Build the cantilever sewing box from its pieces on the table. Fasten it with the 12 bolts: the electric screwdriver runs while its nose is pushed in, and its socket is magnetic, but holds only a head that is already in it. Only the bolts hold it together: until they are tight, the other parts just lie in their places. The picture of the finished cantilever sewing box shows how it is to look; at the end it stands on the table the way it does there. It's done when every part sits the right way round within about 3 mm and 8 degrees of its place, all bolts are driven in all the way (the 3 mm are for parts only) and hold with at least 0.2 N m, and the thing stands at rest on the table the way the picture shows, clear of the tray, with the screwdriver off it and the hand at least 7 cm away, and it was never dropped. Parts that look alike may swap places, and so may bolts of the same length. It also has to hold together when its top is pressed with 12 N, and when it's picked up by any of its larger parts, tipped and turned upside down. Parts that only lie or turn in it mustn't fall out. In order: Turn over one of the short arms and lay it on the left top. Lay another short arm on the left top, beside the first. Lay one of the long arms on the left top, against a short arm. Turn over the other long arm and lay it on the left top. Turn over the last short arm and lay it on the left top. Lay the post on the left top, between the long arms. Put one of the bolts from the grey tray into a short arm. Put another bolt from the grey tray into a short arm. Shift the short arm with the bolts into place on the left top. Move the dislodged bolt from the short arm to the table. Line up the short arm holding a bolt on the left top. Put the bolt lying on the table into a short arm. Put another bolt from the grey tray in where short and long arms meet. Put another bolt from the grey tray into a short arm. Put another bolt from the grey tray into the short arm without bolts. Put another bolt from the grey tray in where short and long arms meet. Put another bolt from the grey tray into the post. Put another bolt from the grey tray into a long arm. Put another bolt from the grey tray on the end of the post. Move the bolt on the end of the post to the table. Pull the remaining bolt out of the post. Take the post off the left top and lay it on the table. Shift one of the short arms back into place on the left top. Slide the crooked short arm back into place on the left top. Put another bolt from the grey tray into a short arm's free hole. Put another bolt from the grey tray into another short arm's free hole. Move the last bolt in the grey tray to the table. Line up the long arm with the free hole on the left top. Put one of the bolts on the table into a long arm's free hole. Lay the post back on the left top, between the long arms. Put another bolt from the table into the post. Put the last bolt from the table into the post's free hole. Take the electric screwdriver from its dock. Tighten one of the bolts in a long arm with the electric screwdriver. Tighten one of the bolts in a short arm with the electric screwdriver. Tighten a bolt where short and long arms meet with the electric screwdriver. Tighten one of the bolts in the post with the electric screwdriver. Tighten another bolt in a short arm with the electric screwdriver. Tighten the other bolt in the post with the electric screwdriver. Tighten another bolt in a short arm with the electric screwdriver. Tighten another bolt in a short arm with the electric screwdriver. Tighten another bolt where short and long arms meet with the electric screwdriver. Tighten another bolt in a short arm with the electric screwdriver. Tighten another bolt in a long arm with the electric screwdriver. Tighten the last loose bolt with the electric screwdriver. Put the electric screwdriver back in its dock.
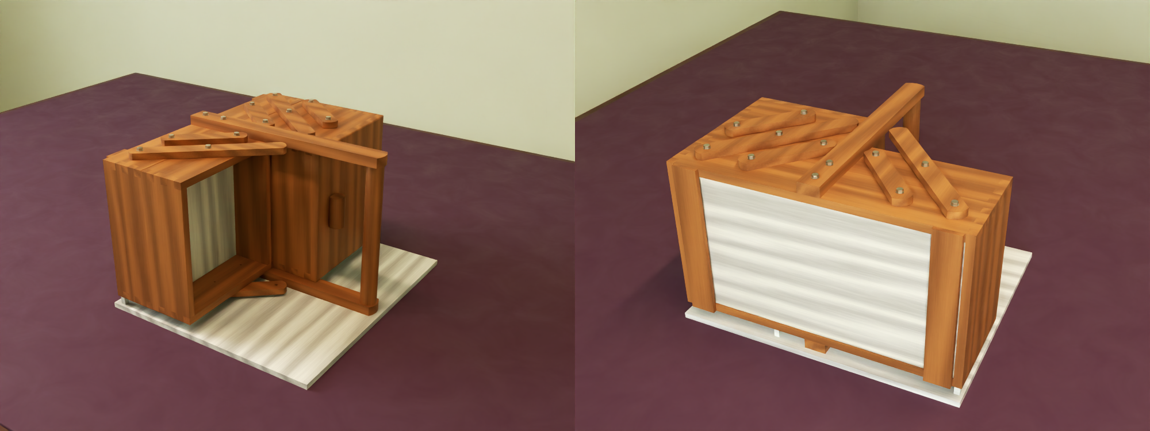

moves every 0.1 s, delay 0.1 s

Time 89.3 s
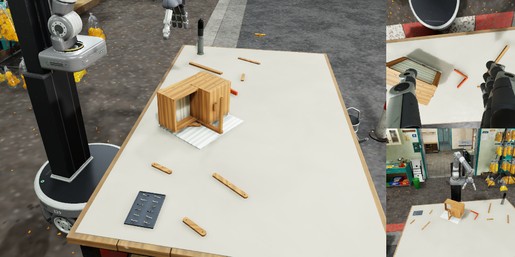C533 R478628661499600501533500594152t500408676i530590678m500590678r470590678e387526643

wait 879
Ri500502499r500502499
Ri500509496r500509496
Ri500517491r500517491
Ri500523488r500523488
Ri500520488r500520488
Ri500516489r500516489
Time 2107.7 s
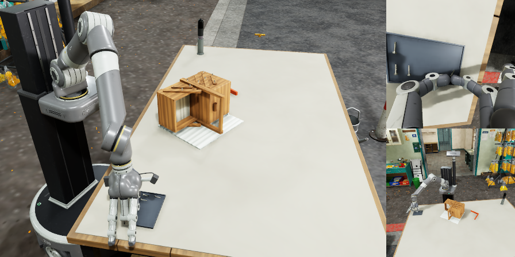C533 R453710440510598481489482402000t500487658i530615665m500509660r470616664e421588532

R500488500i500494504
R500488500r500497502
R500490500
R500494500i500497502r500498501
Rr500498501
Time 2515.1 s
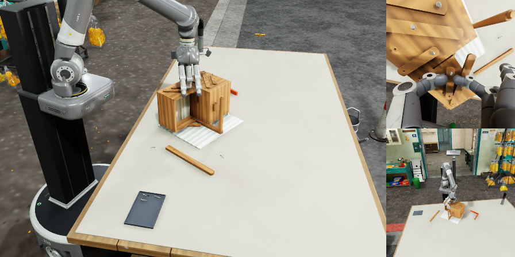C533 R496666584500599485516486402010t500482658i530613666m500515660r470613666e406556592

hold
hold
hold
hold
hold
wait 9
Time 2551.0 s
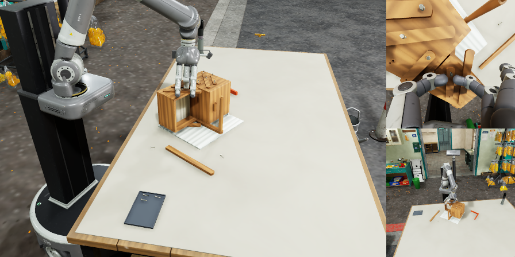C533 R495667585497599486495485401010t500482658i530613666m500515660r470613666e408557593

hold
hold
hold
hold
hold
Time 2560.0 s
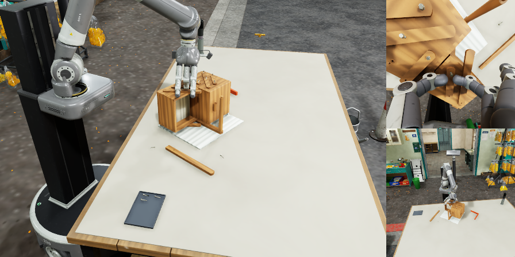C533 R495667585497599486495485401010t500482658i530613666m500515661r470613666e408557593

hold
hold
hold
hold
hold
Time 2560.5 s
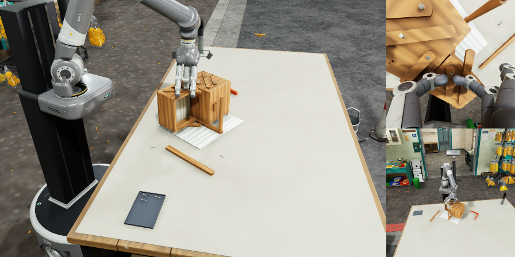C533 R495667585497599486495485401010t500482658i530613666m500515661r470613666e408557593

hold
hold
hold
hold
hold
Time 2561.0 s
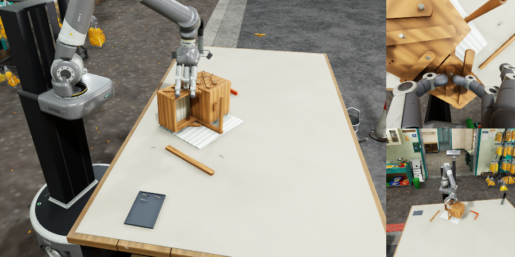C533 R495667585497599486495485401010t500482658i530613666m500515661r470613666e408557593

hold
R501500501
R502501501
hold
hold
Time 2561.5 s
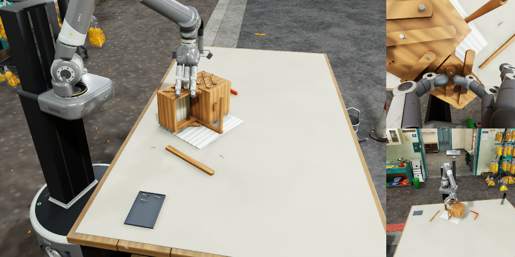C533 R496667585497599486495485401010t500482658i530613666m500515661r470613666e408557593

R499500499
hold
hold
hold
hold
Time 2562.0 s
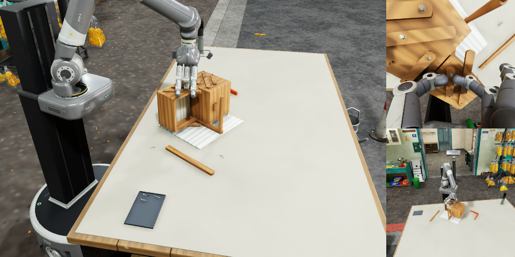C533 R496667585497599486495485401010t500482658i530613666m500515661r470613666e408557593

hold
hold
hold
hold
hold
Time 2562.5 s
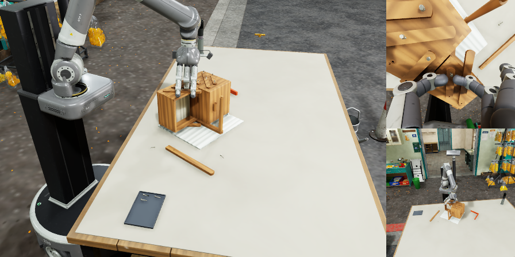C533 R496667585497599486495485401010t500482658i530613666m500515661r470613666e408557593

hold
hold
hold
hold
hold
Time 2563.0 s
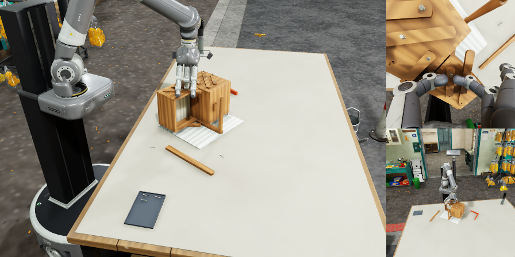C533 R496667585497599486495485401010t500482658i530613666m500515661r470613666e408557593

hold
hold
hold
hold
hold
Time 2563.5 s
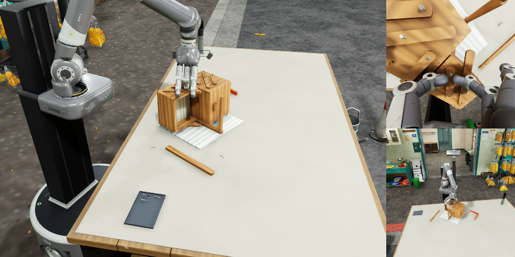C533 R496667585497599486495485401010t500482658i530613666m500515661r470613666e408557593

hold
hold
hold
hold
hold
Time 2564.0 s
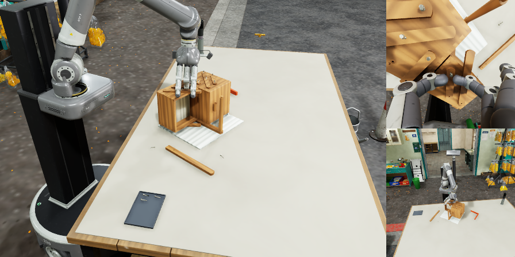C533 R496667585497599486495485401010t500482658i530613666m500515661r470613666e408557593

hold
hold
hold
hold
hold
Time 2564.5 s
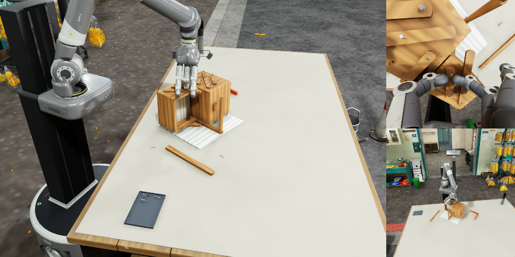C533 R496667585497599486495485401010t500482658i530613666m500515661r470613666e408557593

hold
hold
hold
hold
hold
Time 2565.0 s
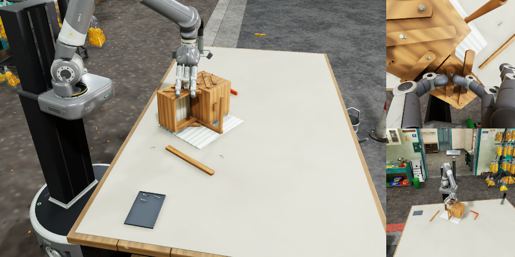C533 R496667585497599486495485401010t500482658i530613666m500515661r470613666e408557593

hold
hold
hold
hold
hold
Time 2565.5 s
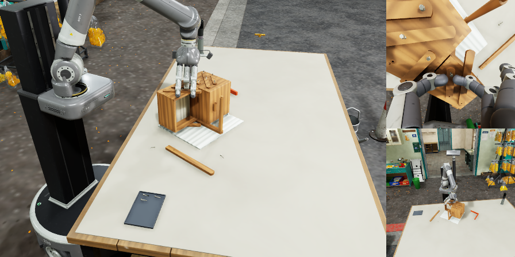C533 R496667585497599486495485401010t500482658i530613666m500515661r470613666e408557593

hold
hold
hold
hold
hold
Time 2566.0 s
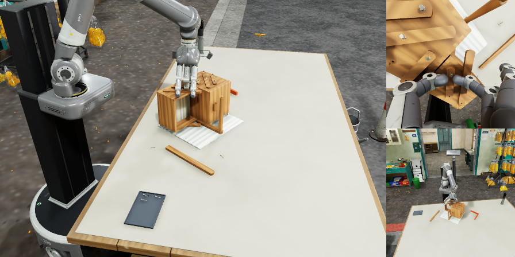C533 R496667585497599486495485401010t500482658i530613666m500515661r470613666e408557593

hold
hold
hold
hold
hold
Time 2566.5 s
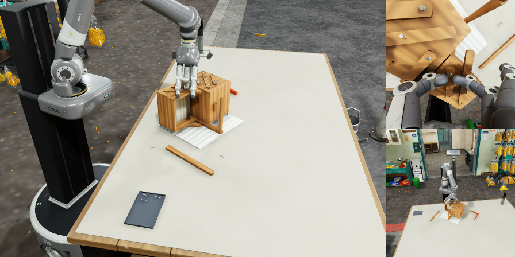C533 R496667585497599486495485401010t500482658i530613666m500515661r470613666e408557593

hold
hold
hold
hold
hold
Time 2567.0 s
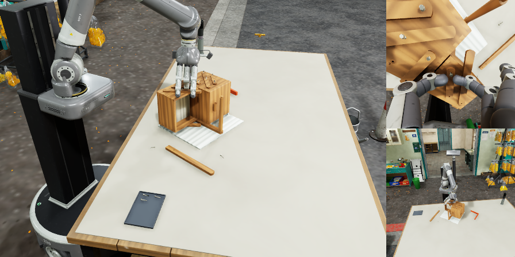C533 R496667585497599486495485401010t500482658i530613666m500515661r470613666e408557593

hold
hold
hold
hold
hold
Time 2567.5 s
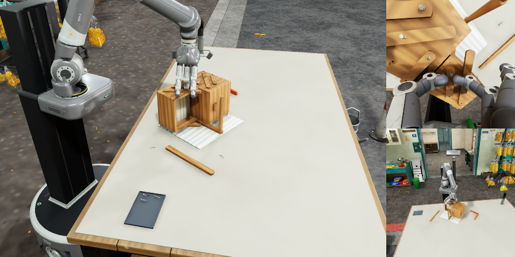C533 R496667585497599486495485401010t500482658i530613666m500515661r470613666e408557593

hold
hold
hold
hold
hold
